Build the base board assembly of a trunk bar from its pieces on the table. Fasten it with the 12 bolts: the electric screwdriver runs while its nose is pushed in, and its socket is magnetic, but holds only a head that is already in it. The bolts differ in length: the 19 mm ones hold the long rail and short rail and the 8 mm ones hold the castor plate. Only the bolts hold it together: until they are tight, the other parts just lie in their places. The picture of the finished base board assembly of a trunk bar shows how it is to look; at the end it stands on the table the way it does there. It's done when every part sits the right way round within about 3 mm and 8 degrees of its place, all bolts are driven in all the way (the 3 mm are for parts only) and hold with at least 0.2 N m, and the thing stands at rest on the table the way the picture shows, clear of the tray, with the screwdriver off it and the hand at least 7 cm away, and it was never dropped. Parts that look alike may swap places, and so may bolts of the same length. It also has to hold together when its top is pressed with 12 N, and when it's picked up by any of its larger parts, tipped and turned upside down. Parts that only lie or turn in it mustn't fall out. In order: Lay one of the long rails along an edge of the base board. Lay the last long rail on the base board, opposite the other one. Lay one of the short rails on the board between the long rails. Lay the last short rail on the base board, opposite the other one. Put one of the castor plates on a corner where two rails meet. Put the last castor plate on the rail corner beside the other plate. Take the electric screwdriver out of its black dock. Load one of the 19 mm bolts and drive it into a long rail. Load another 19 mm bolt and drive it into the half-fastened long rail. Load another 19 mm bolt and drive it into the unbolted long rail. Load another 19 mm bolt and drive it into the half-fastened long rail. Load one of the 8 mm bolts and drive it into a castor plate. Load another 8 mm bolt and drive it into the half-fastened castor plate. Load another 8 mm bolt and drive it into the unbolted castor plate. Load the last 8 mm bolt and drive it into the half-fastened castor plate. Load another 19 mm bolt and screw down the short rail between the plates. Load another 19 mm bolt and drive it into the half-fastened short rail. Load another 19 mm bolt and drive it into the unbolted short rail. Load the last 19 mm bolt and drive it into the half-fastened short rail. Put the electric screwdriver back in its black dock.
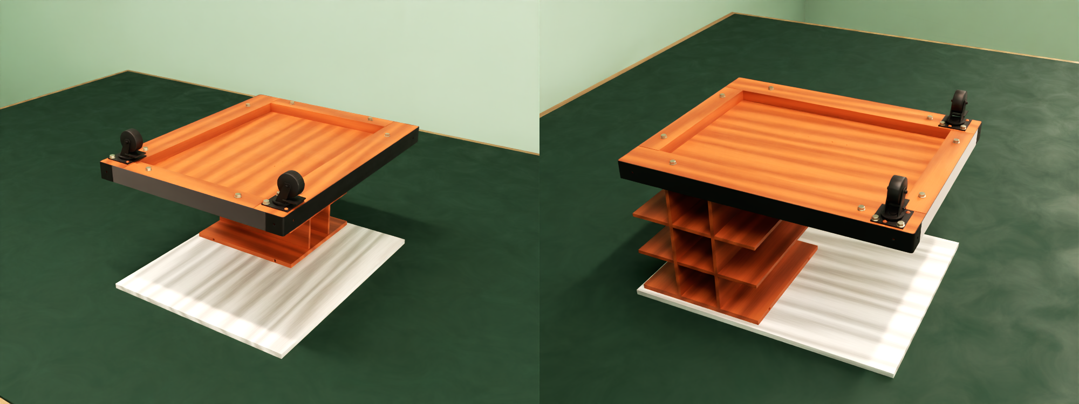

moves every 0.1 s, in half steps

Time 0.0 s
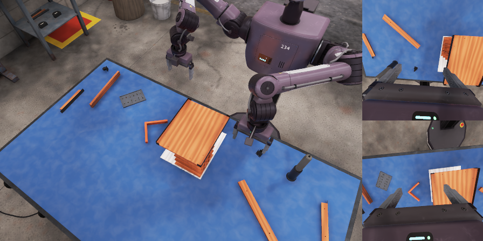C556 R484718467500600500584500446110e494643540 L551713366501600500415501553110e621641393

R504498501 L504498501
hold
hold
hold
hold
hold
hold
hold
L504500501
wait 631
R501500502 L504500501500502500500
R498504501499496502500e503494497 L505506497500508500500
R489508501497490503500e507490498 L509514492499518502500e499496502
R480516502496484505500e508488500 L515528484499534502500e505490506
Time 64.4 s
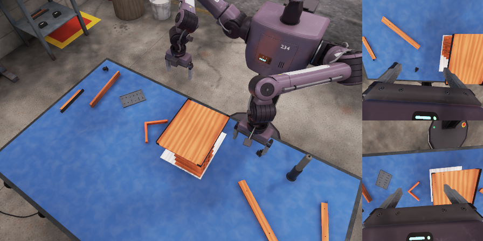C556 R482719467499600499586500449110e494643541 L552715365500600500419500559110e622640393

R472524502494478507500e510488503 L520538477500548500500
R461534503493472508500e511486503 L521546471500556500500
R451540502490466512500e510490507 L521550467499560502482
R449544501488464511500 L521556467499562502500
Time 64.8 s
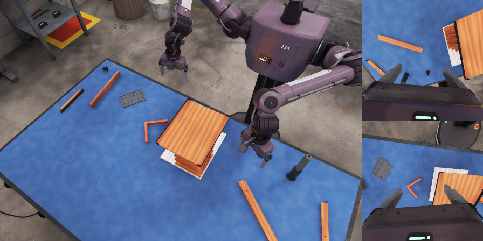C556 R473727467494600493595503468110e497640542 L555725359500600500450500587110e624641392

R450544500484464510500 L522558467500562500460e498530480
R448546499482464511500 L520558468500562500500e497542476
R450546500482464511500 L519560466500562500460e497548476
R452546498478466510500e496530522 L519564464499562502470e495550475
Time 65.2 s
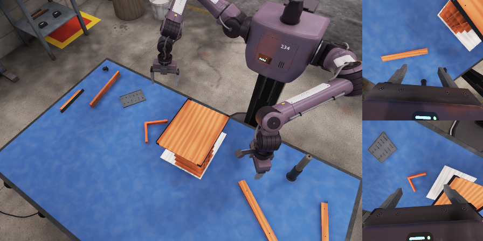C556 R461738467491597479600508495110e495648548 L559738351500600500496500600074e624649387

R454546494476466511500 L520568462499562502500e495556475
R454546494472468510500 L522570463498564501500e492562477
R456546495468468509500 L519572464498564499500e491566481
R457546496465470512500 L519576466500562500500
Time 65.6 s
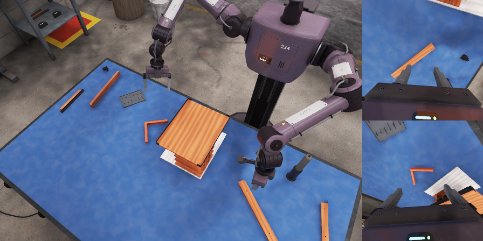C556 R451748465492590457597517518110e496654553 L563754343500600500543500590058e624661382

R459546496464472514500 L521580467500562500500e484564491
R463542497465474512500 L519580466499564502500e483572493
R470538497465478512500 L521578467499562502500e480574496
R476530497469482512500 L518572468498556501500e476568503
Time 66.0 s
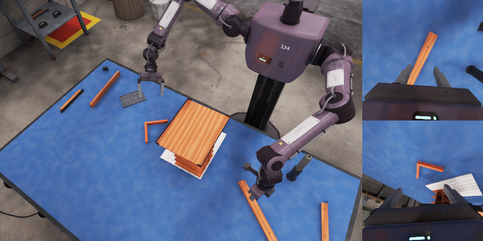C556 R442758464495575434590532530110e493661554 L566772335500600501579499561058e621675380

R481524501478486510500 L518564474498546499500
R489518501486490506500 L511546484500532500500e476546510
R496508501491494503500 L505522491499520502500
R499500502 L507508498
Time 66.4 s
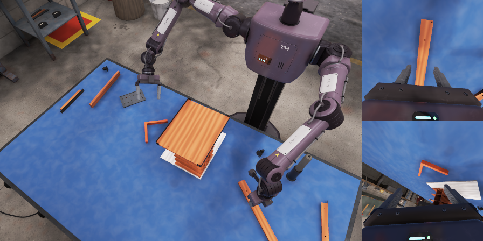C556 R438763464498566425585540533110e491668553 L569783331500600501592499538058e617685381

hold
hold
hold
hold
hold
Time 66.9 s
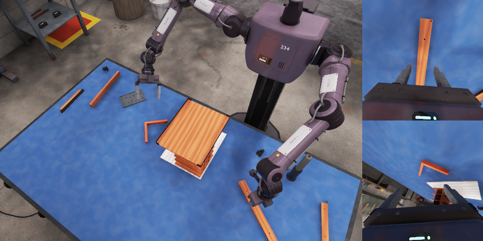C556 R438763464498566425585541533110e491668553 L569783330500600501593500538058e617684381

hold
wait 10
L504506501
L502514501
L502528501500502500500
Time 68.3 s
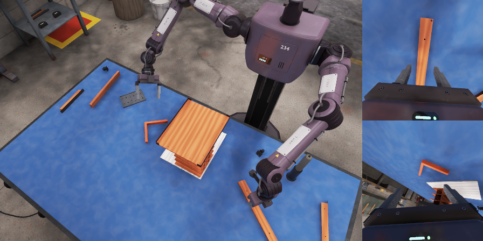C556 R438763464498566425585541533110e491668553 L569784330500600501593500538058e616686382

L502542501498502499500
L504544501
L504536501
L504528501
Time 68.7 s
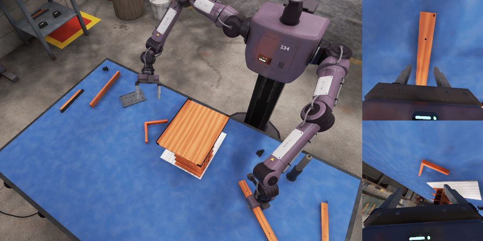C556 R438763464498566425585541533110e491668553 L568794330500600500593500537058e613693384

L503524503
L504518501e480530519
L503512503
L503506503
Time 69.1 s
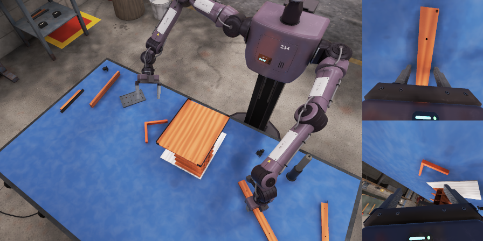C556 R438763464498566425585541533110e491668553 L568798330500600500593500537058e610698387

L505504504
hold
hold
L505498504500500500460
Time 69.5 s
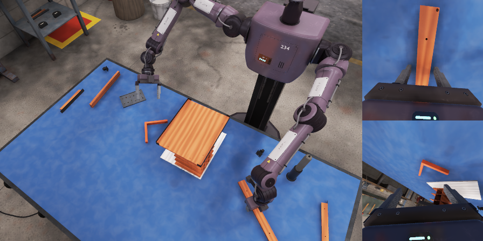C556 R438763464498566425585541533110e491668553 L568799330500600500593500537058e610698387

L505498504500500500460
L503498503500500500460
hold
hold
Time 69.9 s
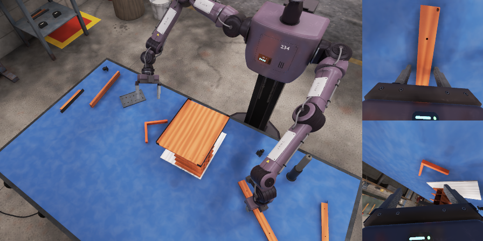C556 R438763464498566425585541533110e491668553 L568799330501600500593499537058e609699388

hold
hold
L505498504499500502460
L505498504499500502490
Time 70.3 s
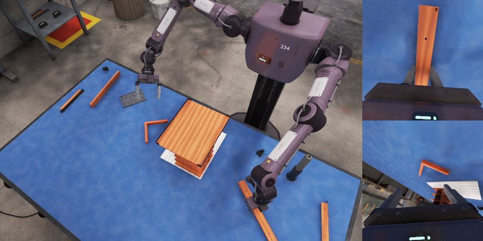C556 R438763464498566425585541533110e491668553 L568799330500600500593500537034e610699387

L505498504500500500490
L505498504500500500490
hold
hold
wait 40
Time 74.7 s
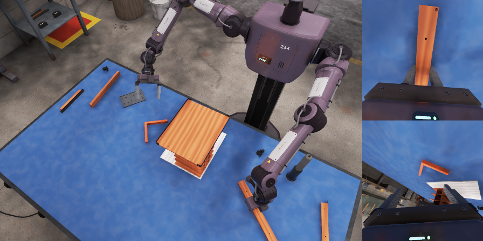C556 R438763464498566425585541533110e491668553 L568799330500600500593500537034e610698387

R507496498 L505496504
R515492492498498501500 L505488506
R527482481496492501500 L503478503
R546472466492486500500 L506464502
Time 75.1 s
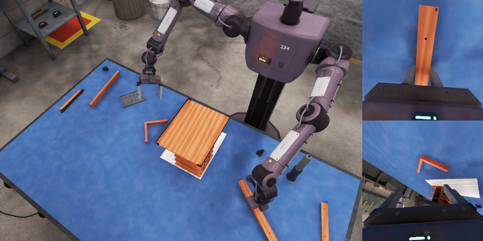C556 R442760461501564423584542535110e491667553 L568796330500600500593500537034e611696386

R563464452490482499500 L505456504
R574460443489480501500 L503450503
R577460440487478500500 L505450504
R577458438486478498500 L505448504501500502500
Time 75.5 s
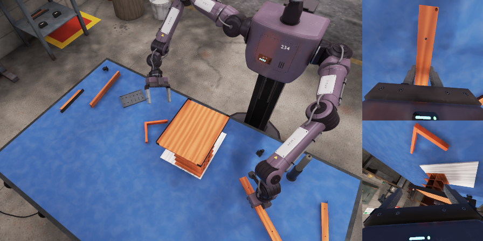C556 R458752448513557419578545544110e491666554 L568786330500600500593500537034e616688382

R579458438487478500488 L502448509505502506500
R579458438487478500500 L501446517509502513500
R579460440487478500471 L501442525513504521500
R579460440487478500500 L501436532518504530500
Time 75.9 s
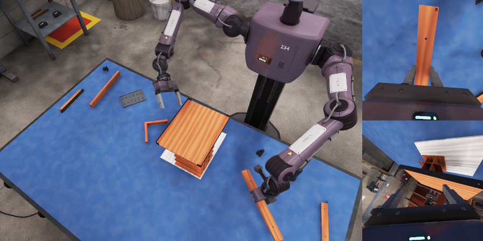C556 R474744434527549417570550552097e490670553 L568773334488599507593509535034e626680378

R579462440487476500460 L499432539522504538500
R579464438488476498500 L496430543523506542500
R577464438488478498477 L495428544523506542500
R579464440485478500500 L495428544524506545500
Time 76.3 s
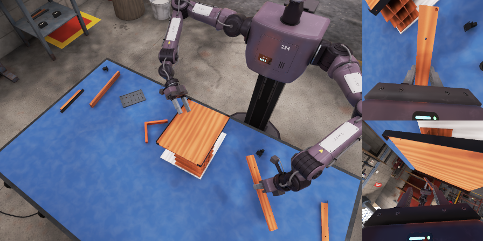C556 R491736420542541419560555558053e486680549 L566758343459588524588532535034e648677376

R579468440485476500500 L497428545524506545500e575508506
R579470438487476500500 L499430546522506544500
R579470438487478500500 L497432545522504546500
R579472438487478500500 L499434546524504547500
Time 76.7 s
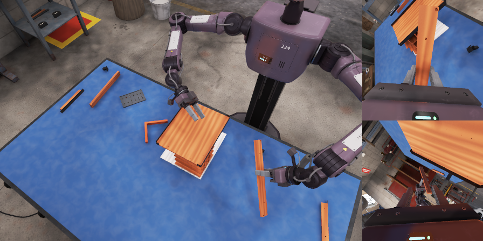C556 R506730408555533423551560562053e483697538 L565745351437568537577551538034e666681378

R579474438487476500500 L499434544522504546500
R579474438487476500500 L499436544522504546500
R577476440487478500500 L502438542522504546500
R577478440487478500500 L504442543521502548500
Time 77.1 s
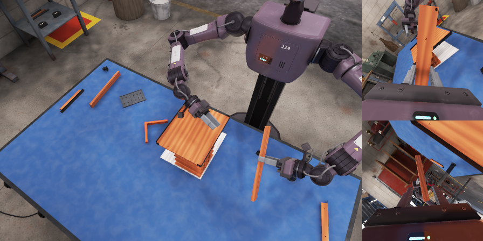C556 R525724392569525432538567564053e482709519 L565729361418532548555570546034e678689383

R579480440487476500500 L504444543521500548500
R581478441485476500500 L504446541520500546500
R578480442485478500500 L505450539518502543500
R570482448488480498500 L504458535516502536500
